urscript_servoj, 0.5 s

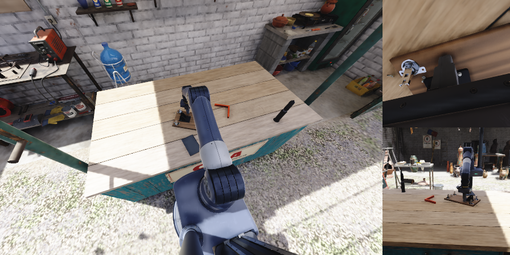R joints 6 86 33 0 61 -156, 700 -65 791, 0 0 -100, -49 -87 0, 0. Torso joints 590. Base. Camera 10 131 1604, 54 -18 -82, -31 -95 0
servoj([0.1010, 1.4930, 0.5772, -0.0019, 1.0649, -2.7252])
rq_move(255)
set_torso([0.590])
set_base([0.000, 0.000, 0.0000])

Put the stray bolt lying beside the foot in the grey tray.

servoj([0.0793, 1.4382, 0.6080, -0.0024, 1.0903, -2.7296])
